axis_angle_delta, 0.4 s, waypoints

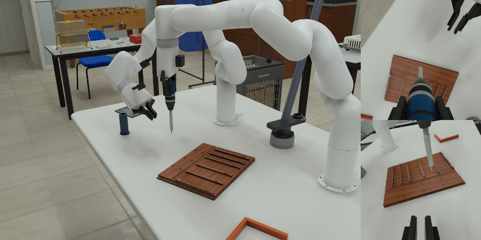R 497 -251 165, -31 79 -53, 95 23 -21, 10. L 482 -98 315, -1 0 -100, -75 -66 1, 37. Camera 1018 978 688, -44 -81 -39, -88 48 -3

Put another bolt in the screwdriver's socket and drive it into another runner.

right position: -1.3 -8.5 1.4; rotation: -0.81 0.46 -0.37 16.6
left position: -2.2 3.5 -1.0; rotation: 0.00 0.00 1.00 31.9; gripper: 2.7
